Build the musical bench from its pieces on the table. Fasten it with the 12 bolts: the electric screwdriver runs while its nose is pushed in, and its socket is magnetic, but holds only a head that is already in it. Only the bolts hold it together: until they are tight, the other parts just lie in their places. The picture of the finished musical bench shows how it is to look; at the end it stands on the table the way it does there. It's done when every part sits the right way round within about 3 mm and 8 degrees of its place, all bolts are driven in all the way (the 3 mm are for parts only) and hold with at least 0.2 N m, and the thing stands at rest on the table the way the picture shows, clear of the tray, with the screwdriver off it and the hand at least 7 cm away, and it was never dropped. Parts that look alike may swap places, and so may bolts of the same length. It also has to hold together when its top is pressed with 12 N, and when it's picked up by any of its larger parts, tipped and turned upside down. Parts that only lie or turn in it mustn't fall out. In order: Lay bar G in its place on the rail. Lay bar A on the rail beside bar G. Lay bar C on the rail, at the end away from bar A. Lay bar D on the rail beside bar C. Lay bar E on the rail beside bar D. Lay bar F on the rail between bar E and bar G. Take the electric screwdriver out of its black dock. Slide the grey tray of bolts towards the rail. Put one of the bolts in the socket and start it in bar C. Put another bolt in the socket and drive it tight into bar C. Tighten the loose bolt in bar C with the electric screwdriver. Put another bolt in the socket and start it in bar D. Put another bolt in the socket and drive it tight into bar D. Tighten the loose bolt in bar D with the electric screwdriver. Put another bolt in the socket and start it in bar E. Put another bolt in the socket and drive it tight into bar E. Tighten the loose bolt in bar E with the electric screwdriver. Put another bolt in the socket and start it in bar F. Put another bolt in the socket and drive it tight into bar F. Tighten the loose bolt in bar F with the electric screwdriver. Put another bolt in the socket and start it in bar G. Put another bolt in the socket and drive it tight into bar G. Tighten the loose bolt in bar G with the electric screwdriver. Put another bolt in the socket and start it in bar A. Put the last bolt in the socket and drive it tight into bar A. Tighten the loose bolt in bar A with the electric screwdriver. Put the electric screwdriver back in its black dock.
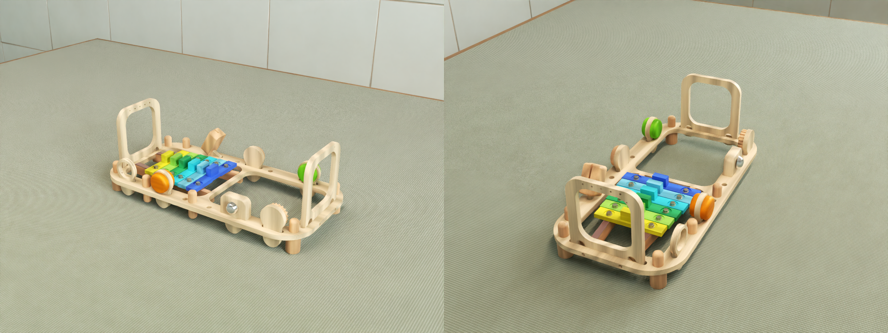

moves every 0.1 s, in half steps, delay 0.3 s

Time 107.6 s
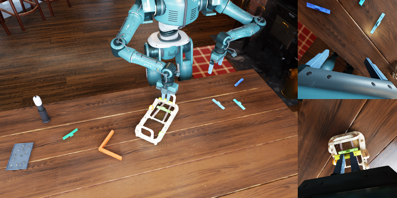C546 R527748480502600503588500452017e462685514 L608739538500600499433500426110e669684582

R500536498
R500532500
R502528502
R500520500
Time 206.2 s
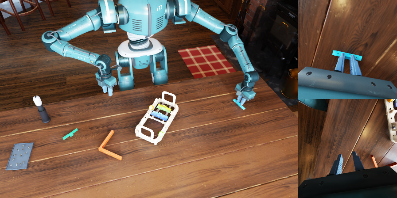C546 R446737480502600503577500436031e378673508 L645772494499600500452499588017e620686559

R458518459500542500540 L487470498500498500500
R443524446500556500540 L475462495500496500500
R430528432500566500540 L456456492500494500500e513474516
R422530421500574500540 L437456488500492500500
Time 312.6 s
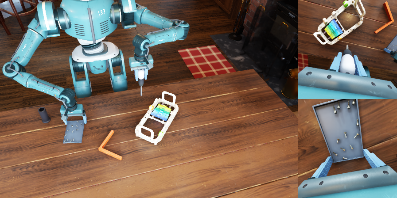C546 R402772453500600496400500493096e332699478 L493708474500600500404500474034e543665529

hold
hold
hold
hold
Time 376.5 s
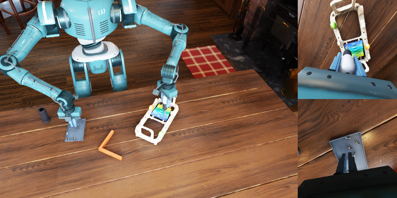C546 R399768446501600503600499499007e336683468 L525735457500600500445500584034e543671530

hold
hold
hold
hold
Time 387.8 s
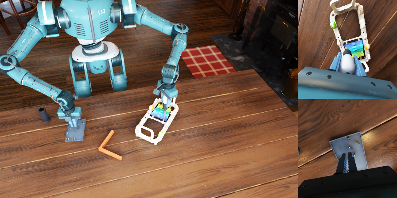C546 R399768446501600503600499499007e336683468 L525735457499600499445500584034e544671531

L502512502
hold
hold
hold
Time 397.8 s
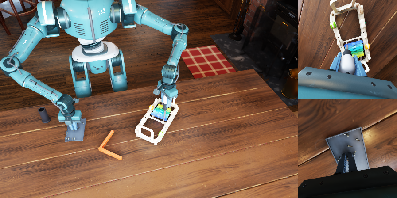C546 R400772443501600503600500499007e338685468 L525736458499600499445500584034e544672531

hold
R498500500500500500493
hold
R500500500
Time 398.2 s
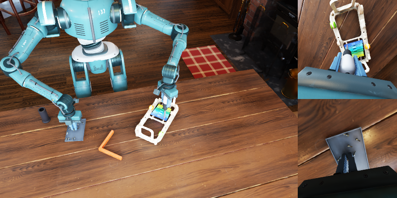C546 R400772443501600503600499499007e338685468 L525736457499600499445500584034e544672531

hold
hold
R500496500
R500490500
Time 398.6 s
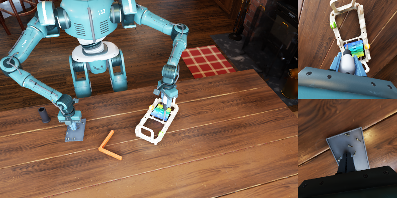C546 R399772443501600503600500499002e338685468 L525736457499600499445500584034e544672531

R500484500
R500484502
R500490502
hold
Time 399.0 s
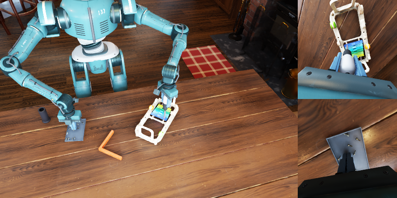C546 R399770443501600503600499499002e337684468 L525736457499600499445500584034e544672531

hold
hold
hold
hold
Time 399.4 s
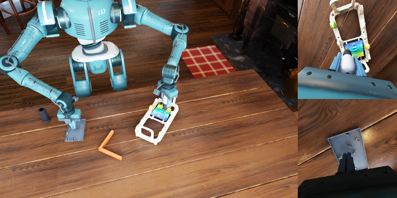C546 R399769443501600503600499499002e337683468 L525736457499600499445500584034e544672531

hold
hold
hold
hold
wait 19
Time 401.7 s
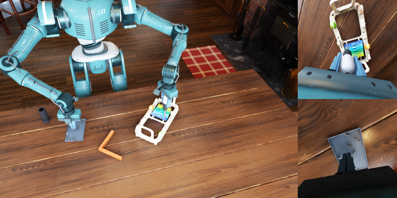C546 R399769443501600503600499499002e337683468 L525736457499600499445500584034e544672531

hold
hold
hold
hold
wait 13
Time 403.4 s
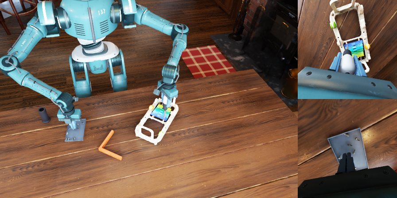C546 R399769443501600503600499499002e337683468 L525736457499600499445500584034e544672531

hold
hold
hold
hold
hold
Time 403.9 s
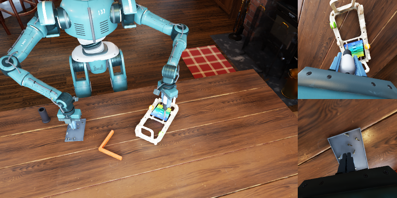C546 R399769443501600503600499499002e337683468 L525736457499600499445500584034e544672531

hold
hold
hold
hold
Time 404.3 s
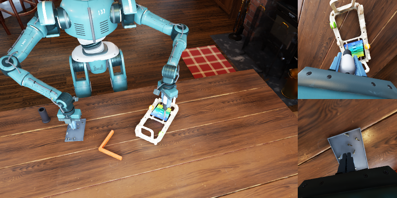C546 R399769443501600503600499499002e337683468 L525736457499600499445500584034e544672531

hold
hold
hold
hold
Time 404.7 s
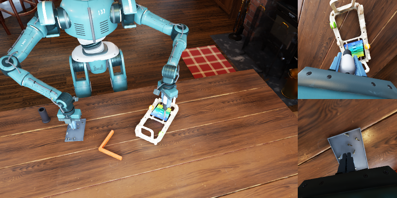C546 R399769443501600503600499499002e337683468 L525736457499600499445500584034e544672531

L496498501499500496500
L492500500500500492500
L484500501499500486500
L478500504496500480500
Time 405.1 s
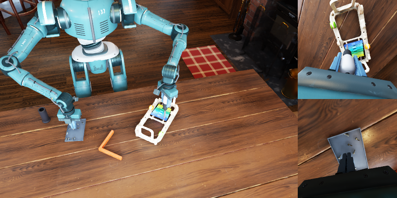C546 R399769443501600503600499499002e337683468 L525736457499600499445500584034e544672531

L471502506495500472500
L463504507494500467500
L461506508493500465500
L463506509492500467500
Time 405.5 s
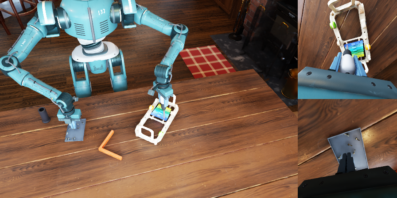C546 R399769443501600503600499499002e337683468 L522736458511599497446508584034e543672530

L469504508493500473500
L475502507494500479500
L482498503497500486500
L490494502500500492500
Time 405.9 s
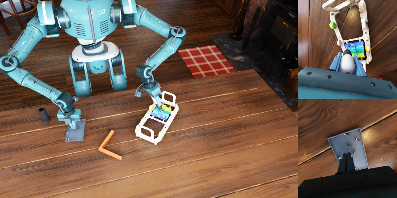C546 R399769443501600503600500499002e337683468 L515737459536593492450527583034e540672524

L494492501499500496500
L498494502500500498500
hold
hold
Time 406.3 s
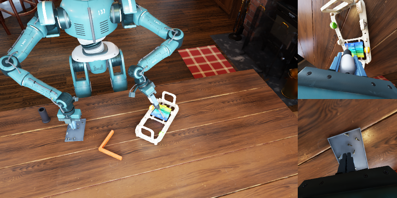C546 R400769443501600503600499499002e337683468 L512737460545589490453533582034e537673520

hold
hold
L500498500
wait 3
L500498500
hold
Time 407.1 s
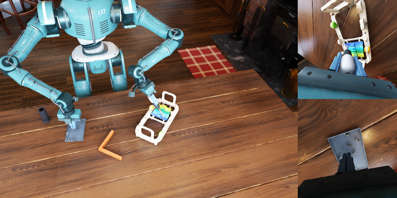C546 R399769443501600503600499499002e337683468 L512737460545589490453533582034e537673520

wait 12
R500498500
R500494500 L496490501
R500488500500502500500 L496476499501500504500
R502482502500510500500 L494458501502502508500
R507478503498522500500 L493444503502502510500
R509478504496542501500 L491432504502500512500e509466504
R511482506496560501500 L489430504502500512500
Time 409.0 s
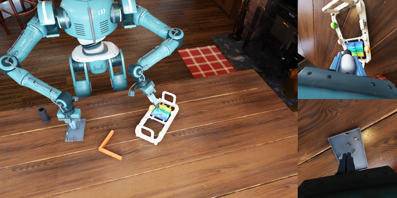C546 R400767443501600503600499498002e336683468 L511735460544589490453532582034e537672520

R516490507496578503500 L491440504502500510500
R520496510495592505500 L492454502502498508500
R522498510495598505500e528512495 L496472499
R522498510495600505500 L498486498500500502500
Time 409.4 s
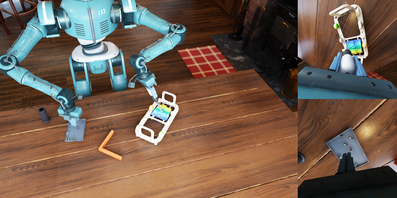C546 R402763444501600501596499470002e336682468 L509722461536593491451527583034e539666522

R523498512495600507500
R521500514498600509500
R523498514500600508500
R523498516502600508500e534518498
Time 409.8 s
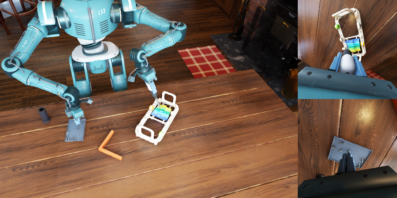C546 R407762447497600498555500416002e341685467 L508715461533594492450525583034e539664522

R523498516502600508500
R525498516502600508500
R525498516503600507500
R526498517505600505500e517516505
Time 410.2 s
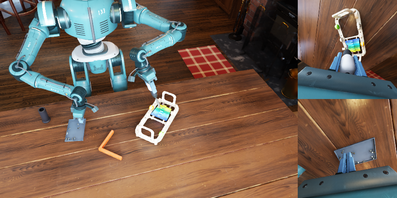C546 R413762450490600502486500401002e349690467 L508715461533594492450524583034e539664522

R526498517507600505500 L500498500
R527496515507600503500
R529498515507600503500
R531500514508598500500
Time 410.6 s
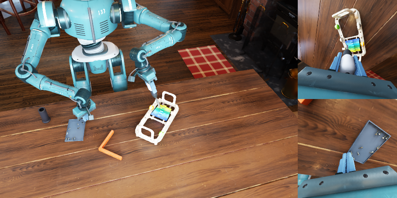C546 R418762452490599512424500436002e354694468 L508715461533594492450524583034e539664522

R532498516518594499500 L500498500500500502500
R530496517527588493500e485520517 L498498502501500504500
R529496515532574488500 L494498501502498512500
R527496513533560483500 L490498502504498522500
